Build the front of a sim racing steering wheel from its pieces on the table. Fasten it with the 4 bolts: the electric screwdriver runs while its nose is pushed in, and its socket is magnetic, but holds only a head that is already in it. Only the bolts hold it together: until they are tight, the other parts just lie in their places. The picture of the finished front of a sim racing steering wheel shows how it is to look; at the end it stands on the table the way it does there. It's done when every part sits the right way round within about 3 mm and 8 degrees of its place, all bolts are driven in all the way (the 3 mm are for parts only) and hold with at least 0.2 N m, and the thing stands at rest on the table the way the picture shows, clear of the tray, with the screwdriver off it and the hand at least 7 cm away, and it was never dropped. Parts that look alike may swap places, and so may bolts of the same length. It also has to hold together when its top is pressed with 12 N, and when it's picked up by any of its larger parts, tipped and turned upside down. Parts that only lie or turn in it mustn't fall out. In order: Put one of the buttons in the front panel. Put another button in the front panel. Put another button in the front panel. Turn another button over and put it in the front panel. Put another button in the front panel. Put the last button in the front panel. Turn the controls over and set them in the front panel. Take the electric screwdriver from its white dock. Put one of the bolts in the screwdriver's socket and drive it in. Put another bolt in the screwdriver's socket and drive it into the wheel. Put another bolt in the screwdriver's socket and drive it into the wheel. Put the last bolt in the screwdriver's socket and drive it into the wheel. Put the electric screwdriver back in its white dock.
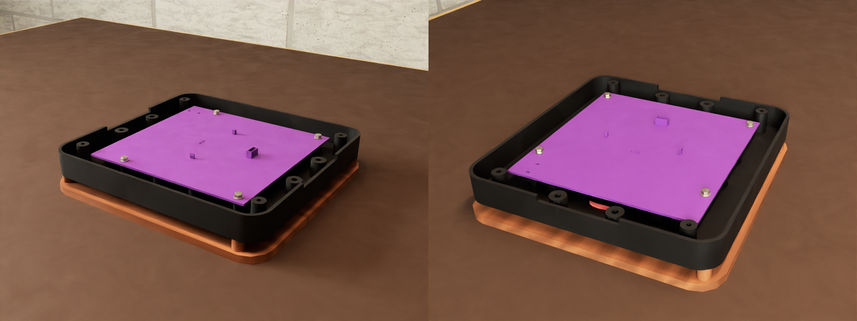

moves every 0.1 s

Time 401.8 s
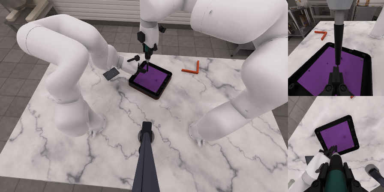C564 R503624381500600499561499421034e573559300 L497670382589546494493500400000e442562315

L486500502
L481500502
L477499501
L478499501
L482499501
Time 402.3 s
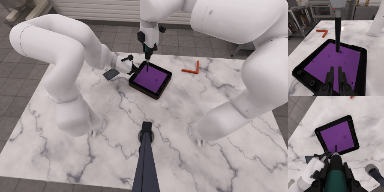C564 R503624381500600499561499421034e573559300 L487670383589546494493500400010e439562316

L488500501
L492500501
hold
hold
hold
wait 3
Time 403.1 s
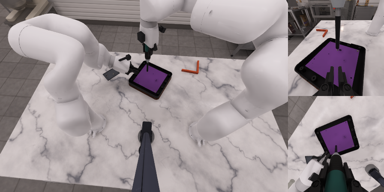C564 R503624381500600499561499421034e573559300 L484669383589546494493500400010e438562317

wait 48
L499500500
L497499500
L493497501
L487494501
L481491502
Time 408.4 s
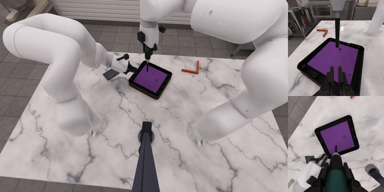C564 R503624381500600499561499421034e573559300 L480668383589546494493500400010e436561316

L474488502499499501500
R500499502 L473487502497498501503
R501500506 L474489503494497503500
R503502513 L480493502491496504500
R506505523 L485496504489494506500
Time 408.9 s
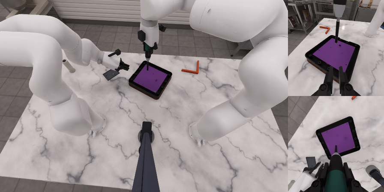C564 R505623383500600499561499421034e573558302 L469661384587548494498492400014e426557312

R508507532 L491500503487493507500
R510509541 L494501504486491507500
R510510542 L494503503486491507500
R509513536 L494503502486490508500
R507517526 L494503502487490508500
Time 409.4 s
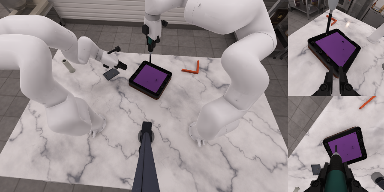C564 R508631404500600499561499421034e568566315 L464663386581559495518467408013e419558309

R504519516 L493503502487490507500
R504520509 L494502502487490507500
R502516503 L494502503487489507500e488500496
R500511500 L494503503487489507500
R500506500 L493503502488489508500
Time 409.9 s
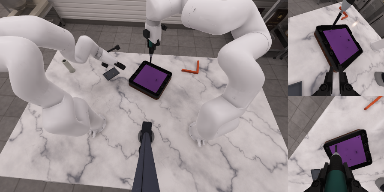C564 R510640407500600499561499421034e568567318 L460665387574567495540450424013e415558307

R500503499 L493502503488488508500
L492502502488487507500
L494502502489488507500
L492503503489487507500
L494503502489487507500
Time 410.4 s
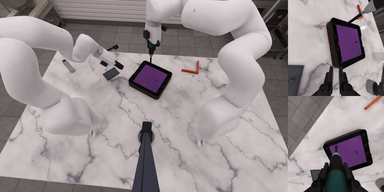C564 R510640407500600499561499421034e568567318 L456666388566575496563442447013e412558306

L494502502489487507500
L495502502490487507500
L494502502491487507500
L493503501490486507500
L494502502490486507500
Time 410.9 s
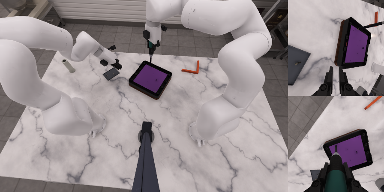C564 R510640407500600499561499421034e568567318 L453667389557582496579444476013e411558304

L494502503491486507500
L493502503492486507500
L493502502492485507500
L494502502492485507500
L493502503492485507500
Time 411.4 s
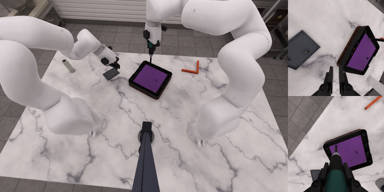C564 R510640407500600499561499421034e568567318 L450668391547588497588453508013e412557304

L494503503492485507500
L493503503493484507500
L494503502493485507500
L493502503494484507500
L494502502494484507500
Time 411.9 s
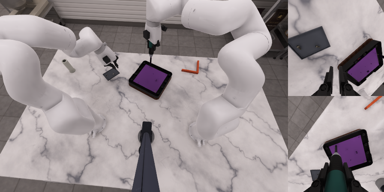C564 R510640407500600499561499421034e568567318 L447670392538593497587466535013e414557304

L493502502494484507500
L493502502495484507500
L494501502496484506500
L494502502496483506500
L493502502496483507500
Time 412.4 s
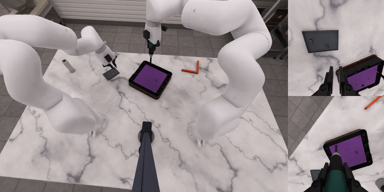C564 R510640407500600499561499421034e568567318 L443671393527596499575480563013e415557304

L493502502496484507500
L493501503496483507500
L493502503497483506500
L494502503498484506500
L492503502498483506500
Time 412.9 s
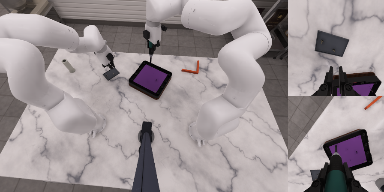C564 R510640407500600499561499421034e568567318 L439672395515599499551493586013e417557305

L495502502498483506500
L494502503498483507500
L494502503499483507500
L494504502499484506500
L494508502500485505500
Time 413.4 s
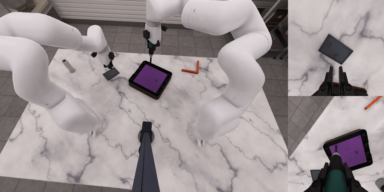C564 R510640407500600499561499421034e568567318 L436674396504600499523500597013e419557307

L496513501500489504500
L497519500500492503500
L499524501500495502500
L500525501
L500522500
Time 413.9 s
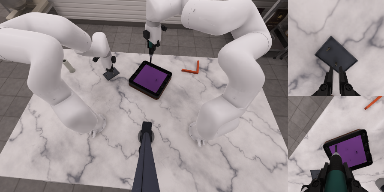C564 R510640407500600499561499421034e568567318 L435684396500600499512501599013e426559314

L499516500
L499511499
L500505500
L500502500
hold
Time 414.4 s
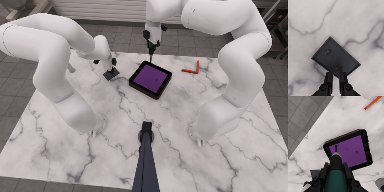C564 R510640407500600499561499421034e568567318 L435688396500600500512500599013e429560317

hold
hold
hold
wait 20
L500501500
L500503500500501500500
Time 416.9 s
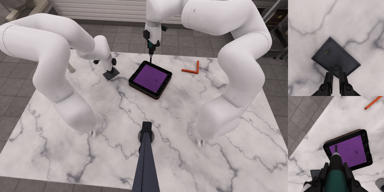C564 R510640407500600499561499421034e568567318 L435689396500600500512500599013e429560317

L500504500500502500500
L500504500500503500500
L500505500
L500505500500501500500
L500505500501501500500
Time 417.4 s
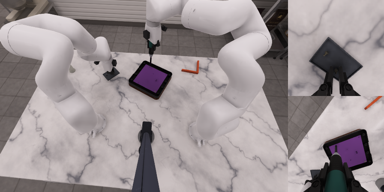C564 R510640407500600499561499421034e568567318 L435691396500600500516500599013e431561319

L500504500
L500505499
L500504500e507502503
L500504500
L500503501500500500500
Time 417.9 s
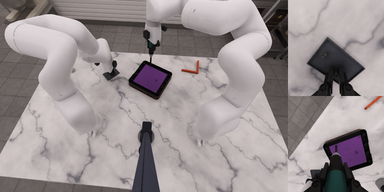C564 R511639407500600499561499421034e569566318 L436692396500600500516500599013e434560320

hold
hold
L501500500500500500487
hold
hold
hold
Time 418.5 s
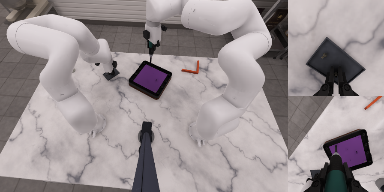C564 R510640407500600499561499421034e568567318 L435694396500600500516500599009e434562321

hold
hold
hold
hold
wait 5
L500498500
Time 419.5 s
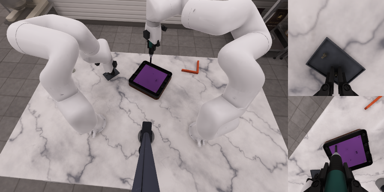C564 R510640407500600499561499421034e568567318 L435694396500600500516500599008e434562321

L500497500
L499494501
L497493502
L495492505
L494494506
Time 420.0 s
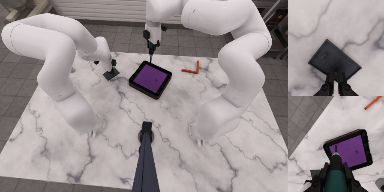C564 R510640407500600499561499421034e568567318 L434691397500600500516500599008e432561319

L493496508
L494501508
L496506505
L498507503
L498506501
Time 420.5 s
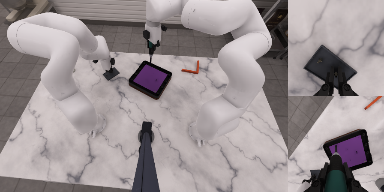C564 R510640407500600499561499421034e568567318 L431692400500600500516500599008e433562322

L499506500
L500504500
L500502499
L500501499
hold
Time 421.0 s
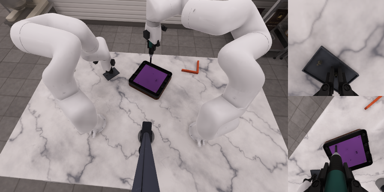C564 R510640407500600499561499421034e568567318 L431694400500600500516500599008e434563323

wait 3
L500500501500500500514
L500500501500500500505
L500500500
hold
hold
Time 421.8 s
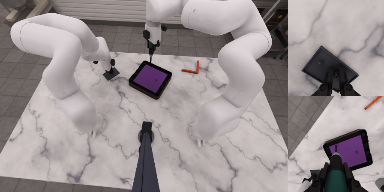C564 R510640407500600499561499421034e568567318 L431694400500600500516500599013e434563323

L500499500
L500497500
L501495500
L503494500500500500496
L507492499
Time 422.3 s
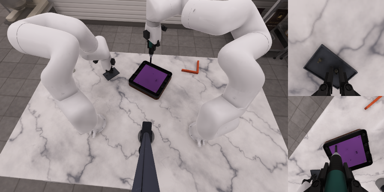C564 R510640407500600499561499421034e568567318 L432692400500600500516500599011e434562322

L509492499
L510493498
L510494498
L509496498
L506498499
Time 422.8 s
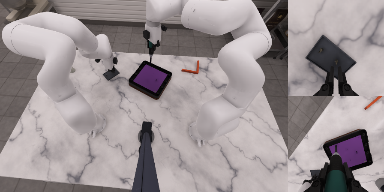C564 R510640407500600499561499421034e568567318 L437689399500600500516500599009e432561319

L503499500
hold
hold
hold
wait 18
L500501500
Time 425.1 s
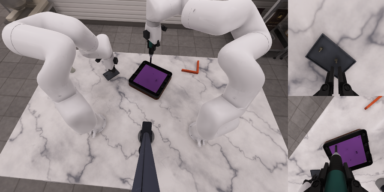C564 R510640407500600499561499421034e568567318 L437688399500600500516500599009e432561319

L500502500
L499504500
L499505500
L499506500
L500505500
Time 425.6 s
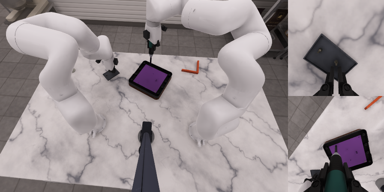C564 R510640407500600499561499421034e568567318 L437691399500600500516500599009e434562320

L500505501
L500505501
L500505500
L500505500
L500505499
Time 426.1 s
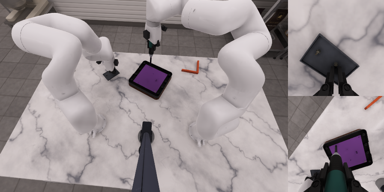C564 R510640407500600499561499421034e568567318 L437693400500600500516500599009e435563322

L499504500
L500503500
hold
L500500500
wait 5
L500500500500500500495
hold
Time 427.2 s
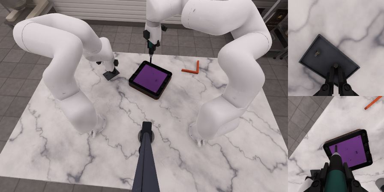C564 R510640407500600499561499421034e568567318 L437694400500600500516500599009e436563323

hold
L500500500500500500493
hold
hold
hold
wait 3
